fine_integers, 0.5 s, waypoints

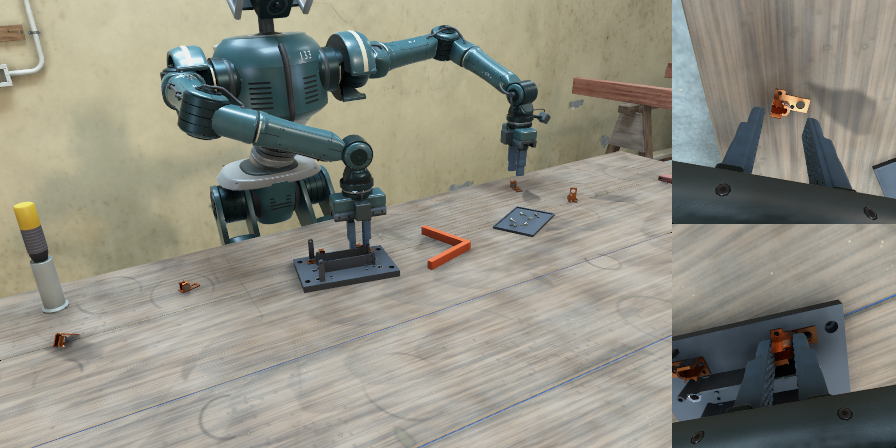R 447 21 32, -1 0 -100, 20 98 0, 18. L 295 594 58, 0 0 -100, 96 -27 0, 36. Base. Camera 1364 -434 529, -84 37 -40, 43 90 -6
44695,2128,3230,-3127,-31188,-19,1828,29461,59361,5813,25005,19006,37,3580,0,0,0

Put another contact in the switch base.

44711,2119,3596,-3127,-31188,-19,3328,29176,59264,2633,24984,19153,98,2980,9,4,0
